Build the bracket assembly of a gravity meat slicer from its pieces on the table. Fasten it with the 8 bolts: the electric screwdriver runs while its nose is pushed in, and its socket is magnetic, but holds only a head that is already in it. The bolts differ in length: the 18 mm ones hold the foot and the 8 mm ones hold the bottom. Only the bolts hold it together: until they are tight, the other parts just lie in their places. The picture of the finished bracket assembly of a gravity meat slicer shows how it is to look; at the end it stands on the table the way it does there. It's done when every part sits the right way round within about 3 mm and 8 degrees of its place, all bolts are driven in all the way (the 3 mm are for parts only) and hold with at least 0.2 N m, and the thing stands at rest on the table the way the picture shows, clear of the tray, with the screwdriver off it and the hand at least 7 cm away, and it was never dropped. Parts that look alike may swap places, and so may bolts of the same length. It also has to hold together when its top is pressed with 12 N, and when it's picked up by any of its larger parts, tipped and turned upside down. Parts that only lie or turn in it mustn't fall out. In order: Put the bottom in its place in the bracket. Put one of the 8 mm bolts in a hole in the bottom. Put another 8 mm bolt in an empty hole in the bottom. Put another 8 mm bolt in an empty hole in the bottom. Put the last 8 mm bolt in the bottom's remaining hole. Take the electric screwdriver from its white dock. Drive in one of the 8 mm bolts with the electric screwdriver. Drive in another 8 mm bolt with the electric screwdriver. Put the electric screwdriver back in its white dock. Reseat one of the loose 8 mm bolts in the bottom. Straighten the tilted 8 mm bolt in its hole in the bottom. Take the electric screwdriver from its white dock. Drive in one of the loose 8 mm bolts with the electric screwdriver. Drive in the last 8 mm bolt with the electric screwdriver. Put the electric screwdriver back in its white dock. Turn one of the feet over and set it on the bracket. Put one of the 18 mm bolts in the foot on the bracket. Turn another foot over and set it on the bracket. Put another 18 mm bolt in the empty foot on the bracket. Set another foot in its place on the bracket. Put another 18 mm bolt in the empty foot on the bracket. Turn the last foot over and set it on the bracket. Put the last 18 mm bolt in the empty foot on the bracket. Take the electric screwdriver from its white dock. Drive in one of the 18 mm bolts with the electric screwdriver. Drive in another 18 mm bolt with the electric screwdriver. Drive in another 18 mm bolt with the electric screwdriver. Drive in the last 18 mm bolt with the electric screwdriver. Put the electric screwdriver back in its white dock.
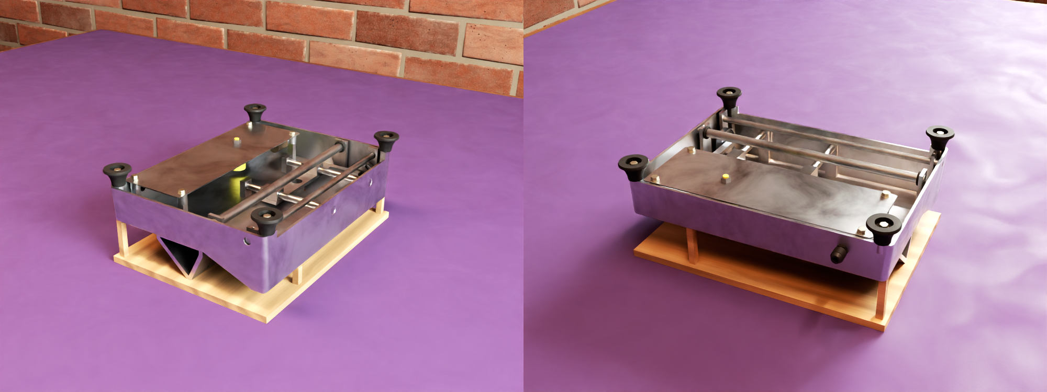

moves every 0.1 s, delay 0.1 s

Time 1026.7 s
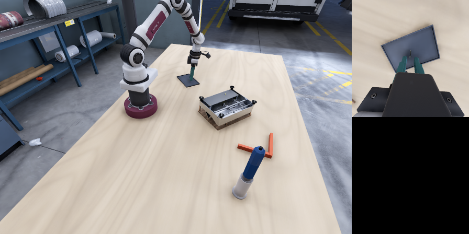C541 R525647508489599500502500600020

R500502500500502500500
R500503500500502500500
R500503500
R501503500500500500494
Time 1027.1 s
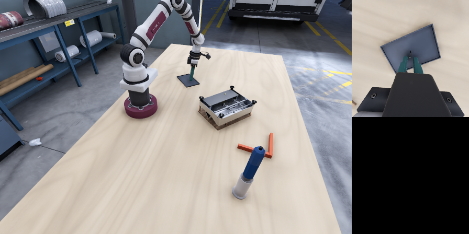C541 R525648508489599500505500600014

hold
R500501500
hold
hold
hold
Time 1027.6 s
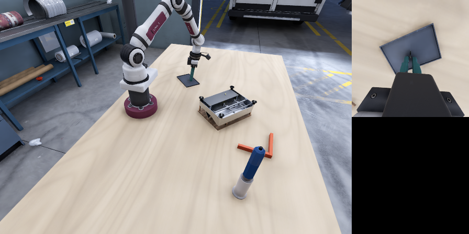C541 R525649508489599500505500600010

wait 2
R500500499
R500501499
R500501499
R500501499
hold
R500501500
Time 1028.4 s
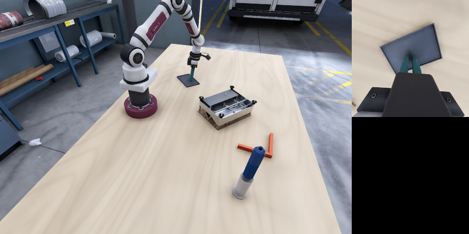C541 R526649507489599500505500600010

R500501500
R500501500
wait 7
R500501500500500500497
hold
hold
R500501500500500500497
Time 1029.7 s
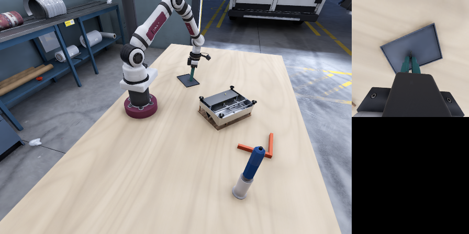C541 R526650507489599500505501600007

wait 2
R500500500
R500497500
R500494500
R500491500
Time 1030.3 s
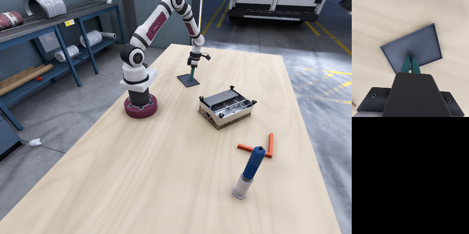C541 R526649507489599500505501600006

R500491500
R500491500
R500493500
R500496500
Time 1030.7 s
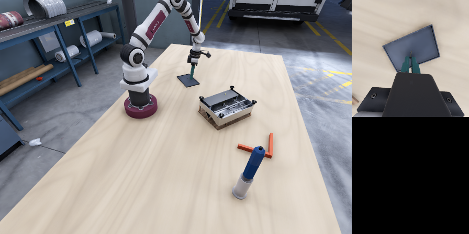C541 R526645507489599500505501600006

hold
hold
R500500500
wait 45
R501496500
R502485499500501498500
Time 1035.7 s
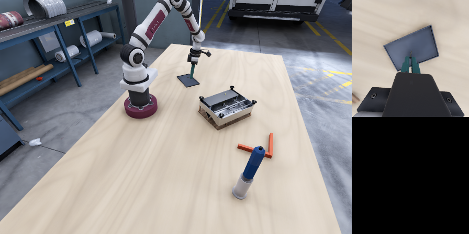C541 R526644507489599500505501600006

R506479495499501495500
R513481488497502491500
R520486481495504486500
R523489477494505483500
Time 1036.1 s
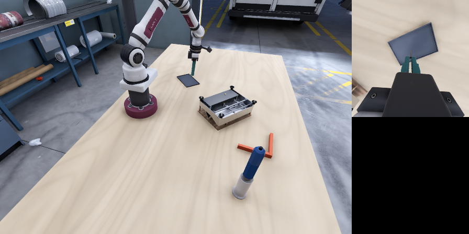C541 R528638505496600499506502600006

R524491475494505481500
R525492475494505481500
R525491476494505481500
R526490476493505481500
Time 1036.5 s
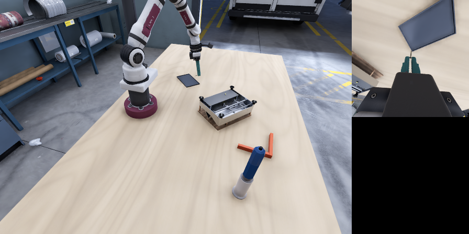C541 R538633495521597491515506599006

R526489476493505481500
R526487477494505480500
R525486477494505480500
R525486476493505480500
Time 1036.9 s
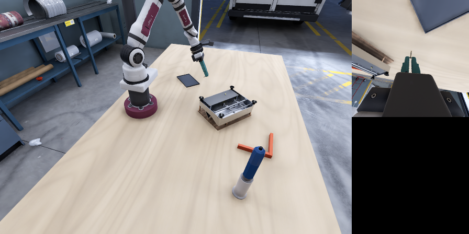C541 R549629485544588481524509597006

R525486475493505480500
R525486475494505480500
R524486475494505480500
R522486476494505480500
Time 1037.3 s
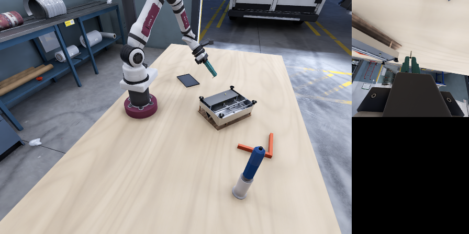C541 R560622473566569469534509594006

R522486476494505480500
R523485476494505480500
R524485476494505480500
R522486477494505481500
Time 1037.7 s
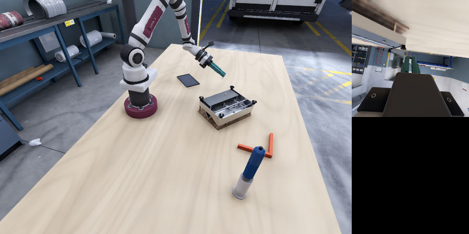C541 R569617464578549461542506591006

R519491480494504484500
R514500485496503487500
R509508490497502491500
R505512495
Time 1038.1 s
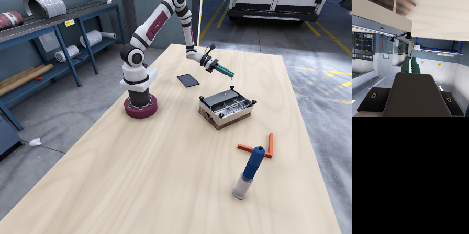C541 R577614456584526453548502588006

R502512498499501498500
R500510499
R500507499
R500505500
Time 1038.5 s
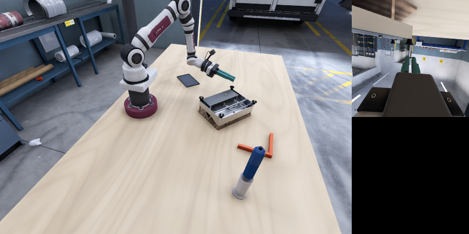C541 R578618455584523452549502587006

R499503501
R499502501
R500502500
hold
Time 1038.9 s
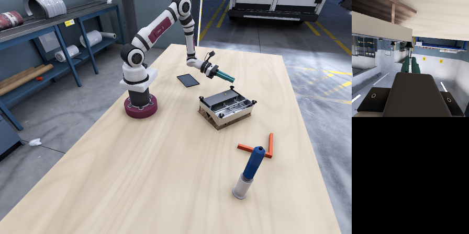C541 R578620455584523452549502587006

R500501500
hold
R500501500
hold
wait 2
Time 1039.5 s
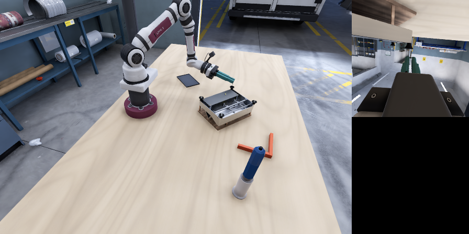C541 R578621455584523452549502587006

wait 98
R499500499
R499502498
R499504497
R499504497
R499503497
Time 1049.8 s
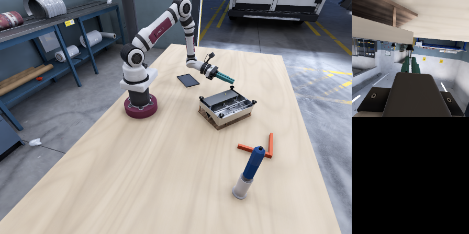C541 R578622454584523452549502587006

hold
hold
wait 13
R500501499499500499500
R500501499498500498500
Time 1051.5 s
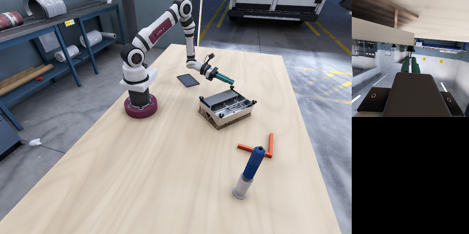C541 R577622453584523452549502587006

R500502500
R500502500
R500501500
R500501500
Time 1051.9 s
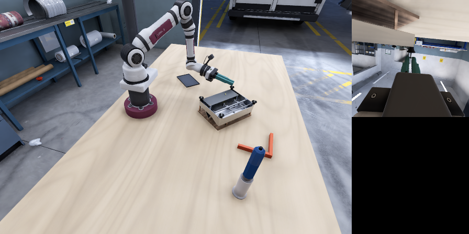C541 R577623453585521451549502587006

hold
hold
R500501500
hold
hold
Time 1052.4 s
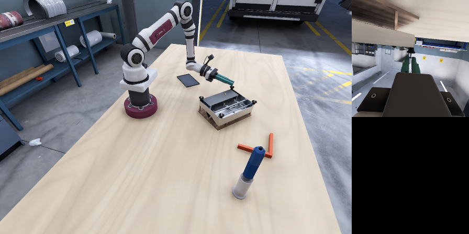C541 R577623453585521451549502587006

hold
R500501500
hold
hold
hold
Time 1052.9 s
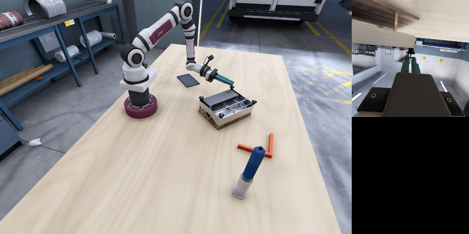C541 R577624453585521451549502587006

hold
hold
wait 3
R500502500
R500503500
